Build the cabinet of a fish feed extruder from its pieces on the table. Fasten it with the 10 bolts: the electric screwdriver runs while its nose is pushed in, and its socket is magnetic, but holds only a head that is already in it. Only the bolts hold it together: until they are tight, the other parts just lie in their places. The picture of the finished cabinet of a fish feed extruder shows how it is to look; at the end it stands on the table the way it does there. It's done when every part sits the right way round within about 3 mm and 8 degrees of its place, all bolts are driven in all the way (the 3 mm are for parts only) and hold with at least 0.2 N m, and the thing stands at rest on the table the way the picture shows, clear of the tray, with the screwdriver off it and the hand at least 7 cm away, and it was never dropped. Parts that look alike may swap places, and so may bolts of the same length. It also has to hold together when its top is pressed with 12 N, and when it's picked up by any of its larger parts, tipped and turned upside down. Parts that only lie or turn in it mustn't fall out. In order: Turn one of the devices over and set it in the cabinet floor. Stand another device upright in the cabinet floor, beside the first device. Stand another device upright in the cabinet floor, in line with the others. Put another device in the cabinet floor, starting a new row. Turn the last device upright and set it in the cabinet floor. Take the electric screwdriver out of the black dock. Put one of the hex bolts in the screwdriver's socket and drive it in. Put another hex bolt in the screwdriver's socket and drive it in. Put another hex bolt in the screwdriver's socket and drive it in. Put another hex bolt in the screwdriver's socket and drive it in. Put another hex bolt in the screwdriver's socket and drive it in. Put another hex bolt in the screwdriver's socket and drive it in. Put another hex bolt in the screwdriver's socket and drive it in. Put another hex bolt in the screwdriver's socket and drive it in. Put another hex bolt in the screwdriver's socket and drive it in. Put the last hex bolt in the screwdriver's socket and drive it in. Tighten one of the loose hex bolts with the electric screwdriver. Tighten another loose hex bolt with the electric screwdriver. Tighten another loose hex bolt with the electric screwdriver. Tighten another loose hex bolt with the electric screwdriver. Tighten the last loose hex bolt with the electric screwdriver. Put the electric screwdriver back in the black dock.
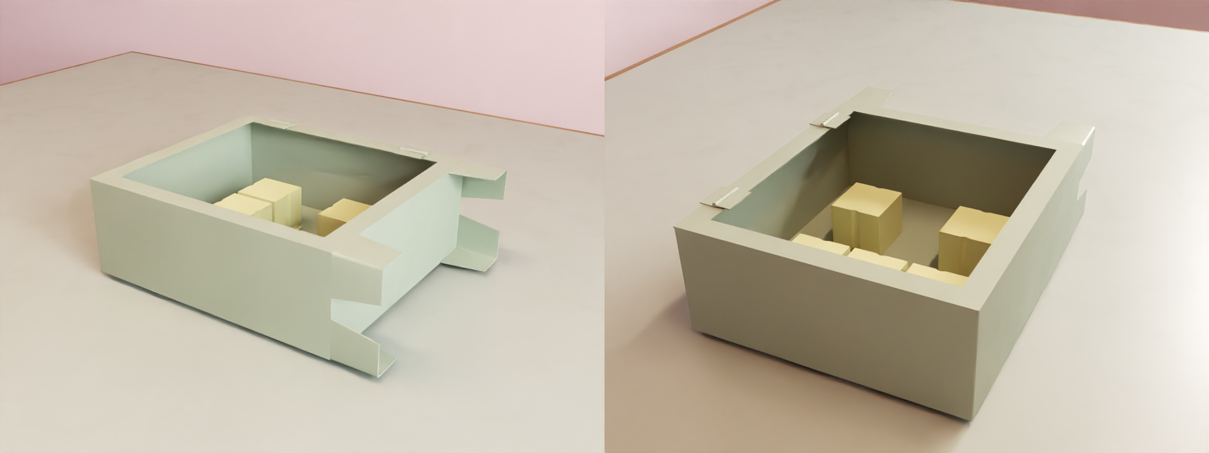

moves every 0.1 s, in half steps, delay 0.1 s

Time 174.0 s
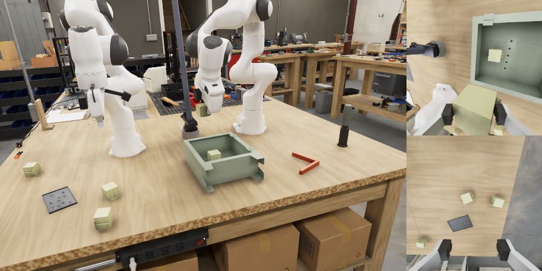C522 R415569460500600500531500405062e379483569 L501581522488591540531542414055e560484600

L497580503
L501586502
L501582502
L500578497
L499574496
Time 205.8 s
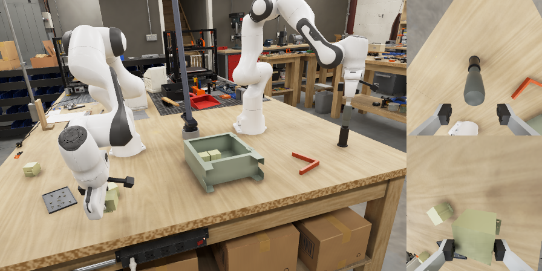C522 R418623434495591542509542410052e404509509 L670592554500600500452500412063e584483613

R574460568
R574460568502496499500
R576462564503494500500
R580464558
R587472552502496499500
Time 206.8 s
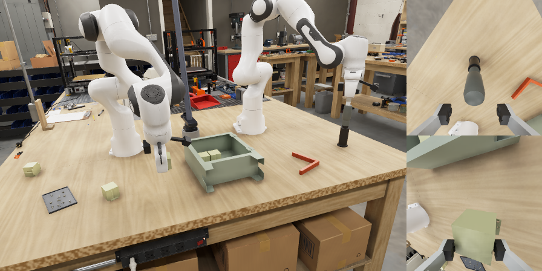C522 R462607466491591541517542411052e414494530 L670592554500600500452500412063e584483613

R590480565500494500500
R584486571500494500500
R581488573
R578488573500496497500
R575492576502494499500
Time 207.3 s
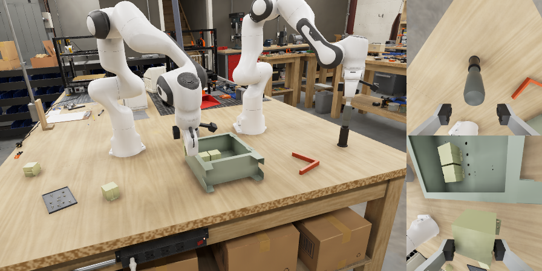C522 R484602484490591541520542411052e419492536 L670592554500600500452500412063e584483613

R569496575
R566496578500496500500
R563496580502496499500
R563500583502494499500
R560506586
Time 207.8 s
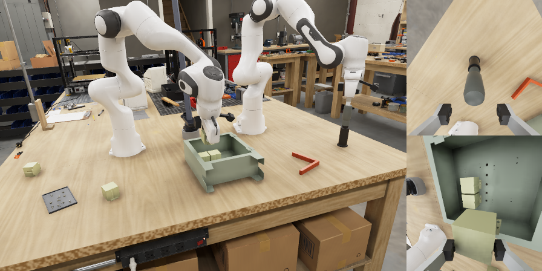C522 R502601505488591541524542413052e423491540 L670592554500600500452500412063e584483613

R558506590500496500500
R554510588500494500500
R549528576
R539548559502496499500
R524566535
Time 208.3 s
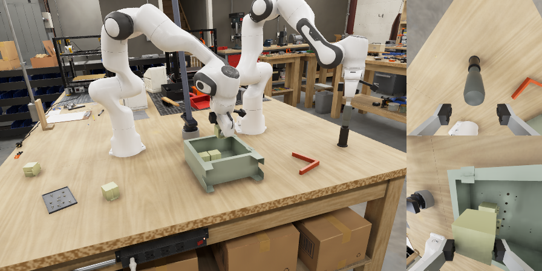C522 R517606526486591540527542414052e429493543 L670592554500600500452500412063e584483613

R510574515
R501572502
R499560498
R500540500
R498522501
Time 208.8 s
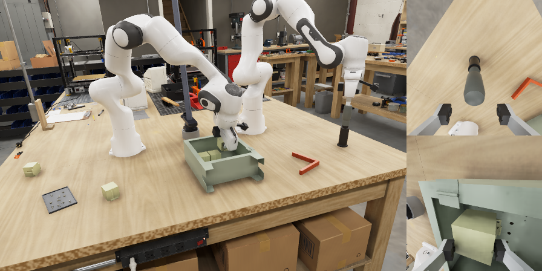C522 R519623530486590541528543414052e437500536 L670592554500600500452500412063e584483613

R500508500
R499504498
R499500498
hold
hold
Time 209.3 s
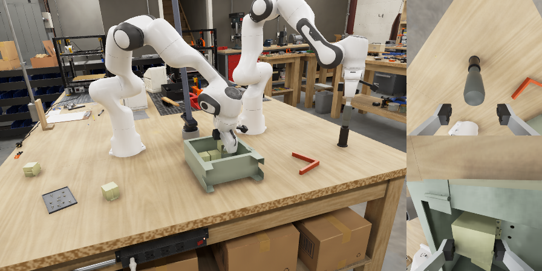C522 R519625530486590540528543414052e439502535 L670592554500600500452500412063e584483613

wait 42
R500500500499500498500
R502500499495500497500
R502502499492500496500
R503512500492500496500
R503524500493500498500
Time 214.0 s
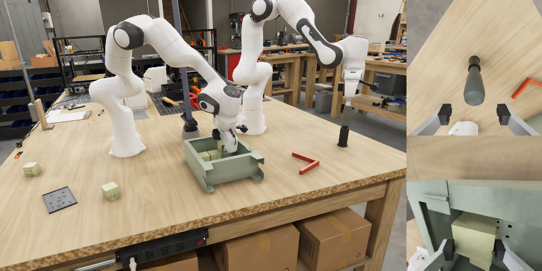C522 R519626530488592537529539412052e438501536 L670592554500600500452500412063e584483613

R501534502e518514500
R501536502
R500528500
R500518500
R499510498
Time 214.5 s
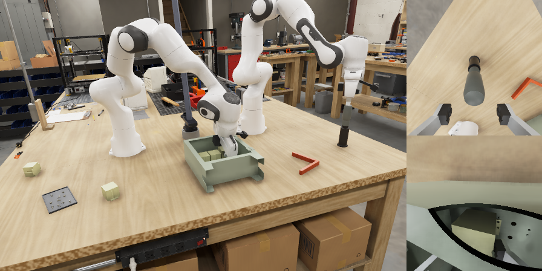C522 R519634530488593535529537412052e442504535 L670592554500600500452500412063e584483613

R497508500
R499504498
R500504500
R503502500
hold
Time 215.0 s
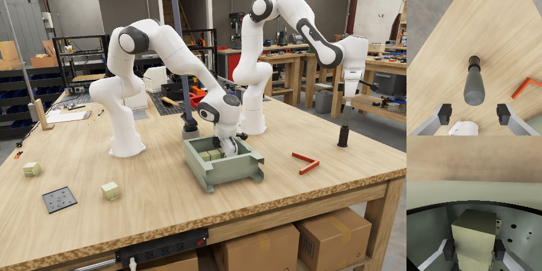C522 R519635530488593535529537412052e443505534 L670592554500600500452500412063e584483613

R500500500
R497500500
hold
R500502500
R501502502
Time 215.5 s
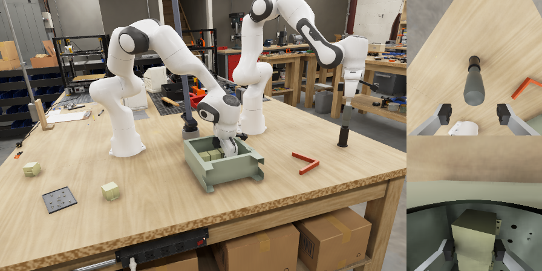C522 R519636530488593534529536412052e443505534 L670592554500600500452500412063e584483613

hold
hold
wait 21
R498500501500500500514
R498500501500500500510
R500500500
